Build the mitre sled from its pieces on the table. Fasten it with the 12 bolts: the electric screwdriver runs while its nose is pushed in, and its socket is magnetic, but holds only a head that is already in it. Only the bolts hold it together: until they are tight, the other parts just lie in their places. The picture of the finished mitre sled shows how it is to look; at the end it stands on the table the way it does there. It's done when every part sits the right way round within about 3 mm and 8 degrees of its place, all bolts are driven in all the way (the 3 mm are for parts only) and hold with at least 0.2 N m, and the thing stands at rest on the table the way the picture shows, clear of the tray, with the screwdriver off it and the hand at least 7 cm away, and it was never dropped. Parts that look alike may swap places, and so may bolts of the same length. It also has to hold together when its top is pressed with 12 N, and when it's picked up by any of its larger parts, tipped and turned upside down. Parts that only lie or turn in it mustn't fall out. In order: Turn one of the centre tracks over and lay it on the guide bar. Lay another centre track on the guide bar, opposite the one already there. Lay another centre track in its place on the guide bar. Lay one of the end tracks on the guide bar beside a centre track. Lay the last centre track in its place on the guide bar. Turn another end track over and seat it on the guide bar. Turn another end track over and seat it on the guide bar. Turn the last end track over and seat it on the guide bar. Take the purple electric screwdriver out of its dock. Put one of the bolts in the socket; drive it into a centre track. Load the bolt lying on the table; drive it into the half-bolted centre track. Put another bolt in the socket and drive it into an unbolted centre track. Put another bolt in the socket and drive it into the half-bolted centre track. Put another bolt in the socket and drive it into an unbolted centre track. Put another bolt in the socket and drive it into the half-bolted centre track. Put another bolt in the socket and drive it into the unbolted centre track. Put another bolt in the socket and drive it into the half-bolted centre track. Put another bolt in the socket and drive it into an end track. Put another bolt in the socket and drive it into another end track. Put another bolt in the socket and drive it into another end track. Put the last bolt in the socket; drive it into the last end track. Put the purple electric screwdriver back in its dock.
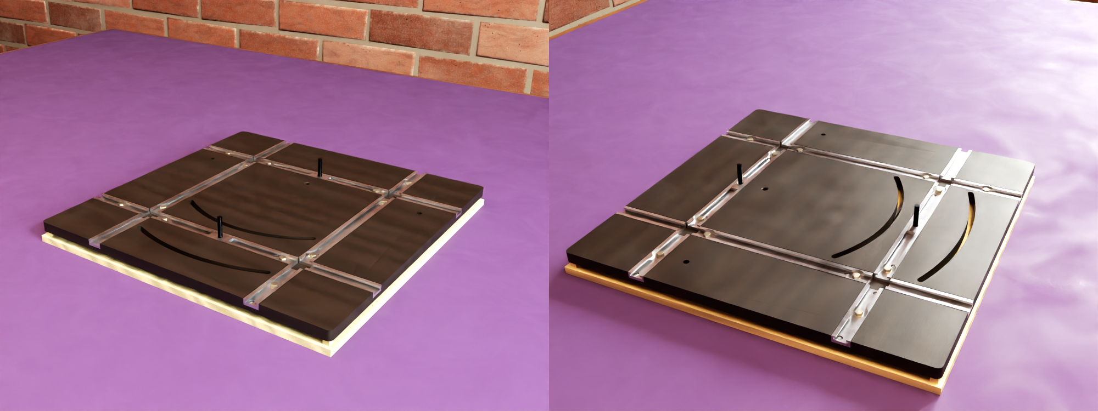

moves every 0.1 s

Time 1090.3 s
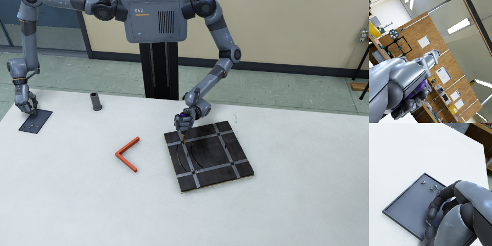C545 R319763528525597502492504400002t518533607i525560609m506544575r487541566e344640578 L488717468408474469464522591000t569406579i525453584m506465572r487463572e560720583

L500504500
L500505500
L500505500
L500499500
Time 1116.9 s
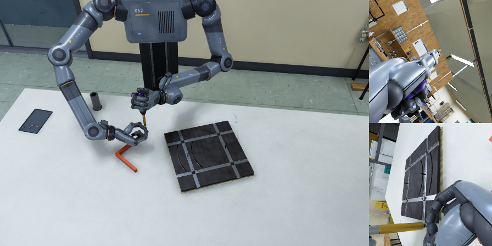C545 R461744481577493563555557439000t517539607i524550609m506544568r487542560e372686530 L446697482404473499493522597000t569406579i525453584m506465572r487463572e548724573

L500500500
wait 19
L500500501
L500501501
L500501500
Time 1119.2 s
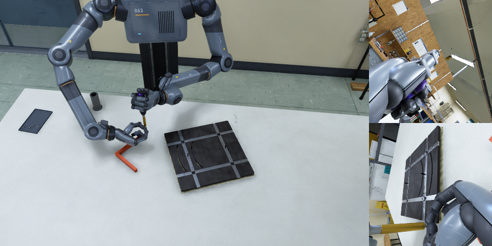C545 R461744481577493563555557439000t517539607i524550609m506544568r487542560e372686530 L446698482404473499493522597000t569406579i525453584m506465572r487463572e549724573

hold
L500500501
L501500501
R500499501 L500500501
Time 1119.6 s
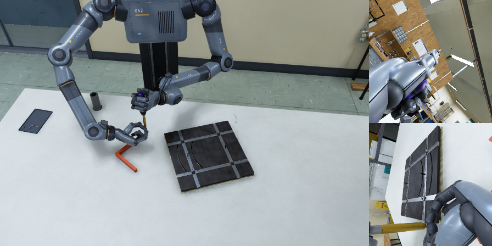C545 R461744481577493563555557439000t517539607i524550609m506544568r487542560e372686530 L446698482404473499493522597000t569406579i525453584m506465572r487463572e549724573

L499500501
hold
L499500499
hold
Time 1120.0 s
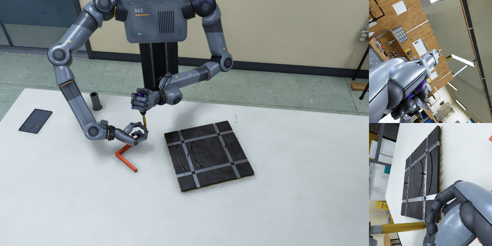C545 R461744481577493563555557439000t517539607i524550609m506544568r487542560e371686530 L446698482404474499493522597000t569406579i525453584m506465572r487463572e548724573

L501499498
L502499499
L502500501
L502500502
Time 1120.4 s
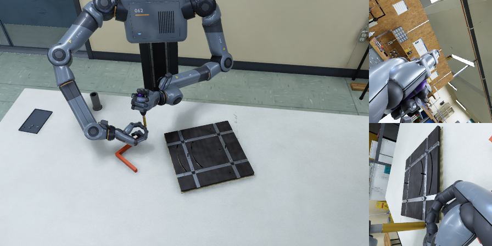C545 R461744481577493563555557439000t517540607i524550609m506544568r487542560e371686530 L446698482404473499493522597000t569406579i525453584m506465572r487463572e549724573

L500499502
L499499502
L498499501
hold
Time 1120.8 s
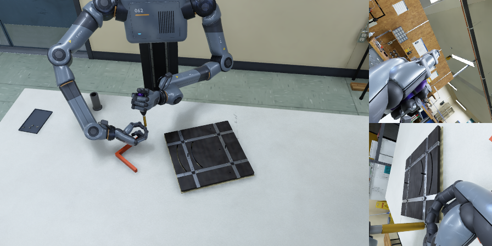C545 R461744481577493563555557439000t517540607i524550609m506544568r487542560e371686530 L446698482404473499493522597000t569406579i525453584m506465572r487463572e549724573

hold
L500499499
hold
L501500500
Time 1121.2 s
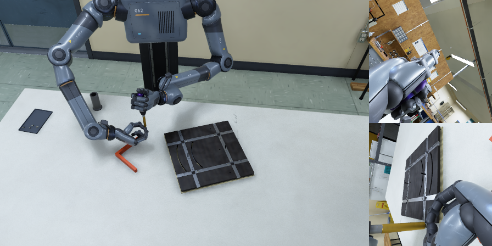C545 R461744481577493563555557439000t517540607i524550609m506544568r487542560e371686530 L446698482404473499493522597000t569406579i525453584m506465572r487463572e548724573

hold
hold
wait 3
Le505497496
hold
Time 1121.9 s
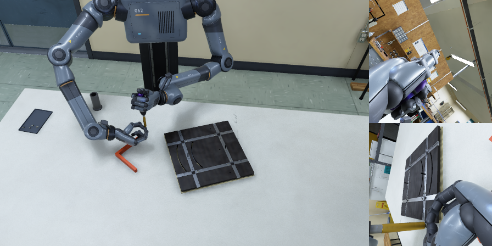C545 R461744481577493563555557439000t517540607i524550609m506544568r487542560e371686530 L446698482404473499493522597000t569406579i525453584m506465572r487463572e549723572

hold
hold
L500499501
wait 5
L499499500
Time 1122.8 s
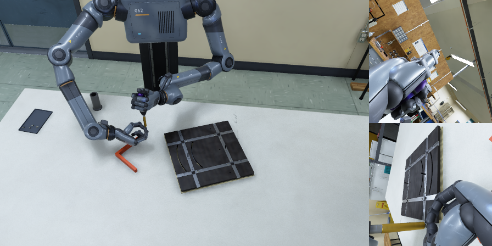C545 R461744481577493563555557439000t517540607i524550609m506544568r487542560e371686530 L446698482404473499493522597000t569406579i525453584m506465572r487463572e550723572

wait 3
L500500501
hold
L500500502
L499500502
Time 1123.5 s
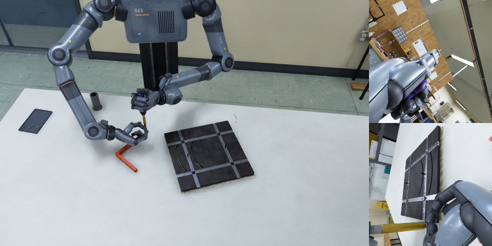C545 R461744481577493563555557439000t517540607i524550609m506544568r487542560e371686530 L446698482404473499493522597000t569406579i525453584m506465572r487463572e550723572

L498500501
L498500499
L500499498
L501499498
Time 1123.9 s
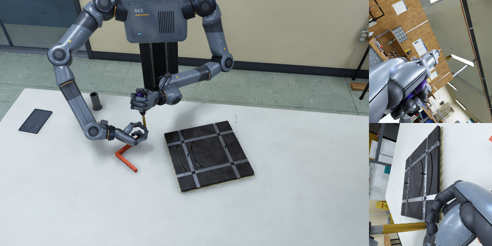C545 R461744481577493563555557439000t517540607i524550609m506544568r487542560e371686530 L445698482404474499493522597000t569406579i525453584m506465572r487463571e549723572

L502499499
L502500501
L502500502
L501499502
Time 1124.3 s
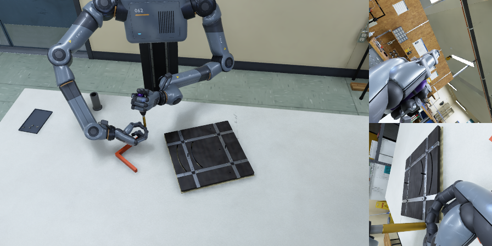C545 R461744481577493563555557439000t517540607i524550609m506544568r487542560e372686530 L446698482404473499493522597000t569406579i525453584m506465572r487463572e550723572

L499499502
L498500501
hold
hold
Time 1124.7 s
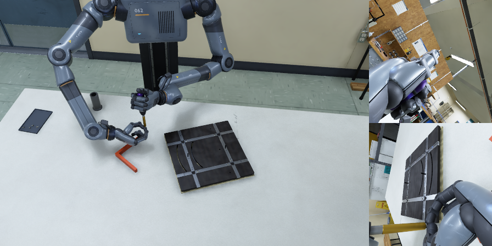C545 R461744481577493563555557439000t517540607i524550609m506544568r487542560e371686530 L446698482404473499493522597000t569406579i525453584m506465572r487463571e550723572

L500499499
L501499499500500500500
hold
L500500501
hold
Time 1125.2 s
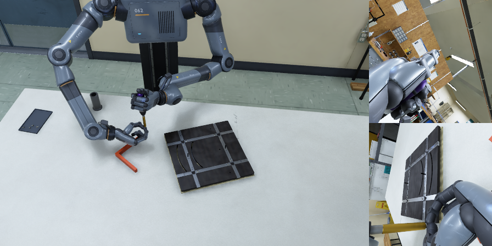C545 R461744481577493563555557439000t517540607i524550609m506544568r487542560e371686530 L446698482404473499493522597000t569406579i525453584m506465572r487463571e550723572

hold
hold
hold
hold
hold
hold
hold
hold
hold
L500499500
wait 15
R500500500500501500500
R500500500500504500500
R500499501500508500500
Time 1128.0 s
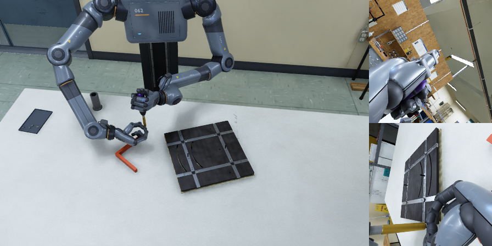C545 R461744481580493560552557436000t517540607i524550609m506544568r487542560e371686531 L446698482404473499493522597000t569406579i525453584m506465572r487463571e550723572

R500499502500512500500e485496512 L500500501
R499499502500514500500
R500499502500516500500e483499518
R500499502500517500500
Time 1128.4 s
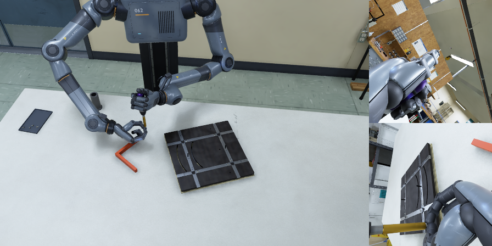C545 R461744481591493540537557426000t517540607i524550609m506544568r487542560e364685537 L446698482404473499493522597000t569406579i525453584m506465572r487463571e550723571

R500500503500517500500 L500499500
R500500503500516500500
R500500502500516500500
R500500502500517499500
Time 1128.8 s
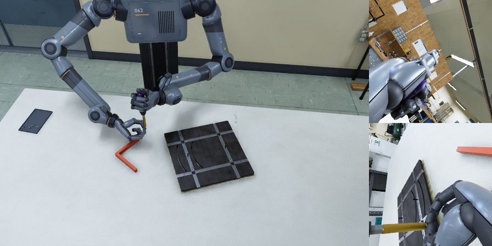C545 R461744481598493517518557420000t517540607i524550609m506544568r487542560e358690549 L446698482404473499493522597000t569406579i525453584m506465572r487463571e550723571

R501500503500517499500 L500500501
R501500503500517500500t502503498
R501499502500517500500
R501499502500517500500
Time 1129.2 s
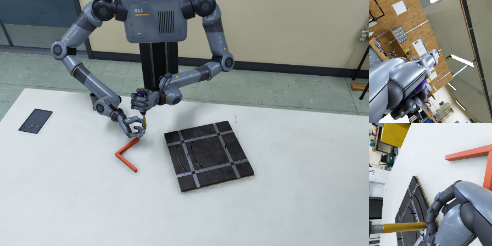C545 R461744481599493492497557418000t517539607i524550609m506544568r487542560e360703568 L446698482404473499493522597000t569406579i525453584m506465572r487464571e550723572

R501500502500517499500
R501500501499517499500
R501500501499517500500
R502500501500517500500
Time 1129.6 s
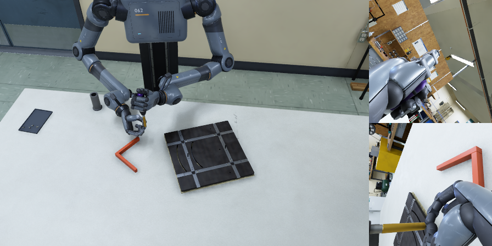C545 R461744480594493467477557421000t518539607i524550609m506544568r487542560e376718590 L446698482404473499493522597000t569406579i525453584m506465572r487463571e550723572

R502500502500517499500
R502500502500515499500
R502500501500512500500 L500500500
R501500500500510500500
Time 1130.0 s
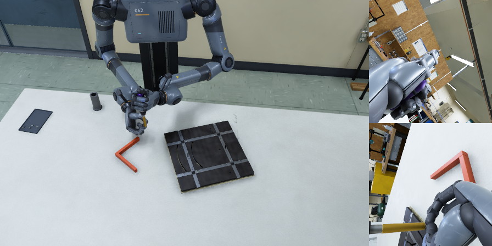C545 R461745480586493449461557428000t518539607i524550609m506544568r487542560e399725605 L446698482404473499493522597000t569406579i525453584m506465572r487464571e550723572

hold
hold
L500500500
Rt501504498
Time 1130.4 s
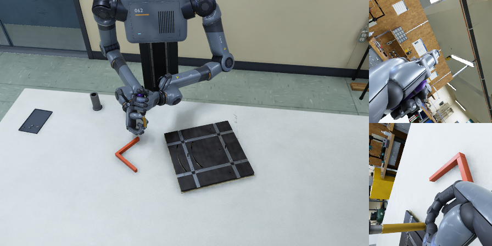C545 R461745480584493446459557429000t518539607i524550609m506544568r487542560e404725608 L446698482404473499493522597000t569406579i525453584m506465572r487463571e550723571

hold
hold
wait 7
R500499501499497500500
R500499500499492500500
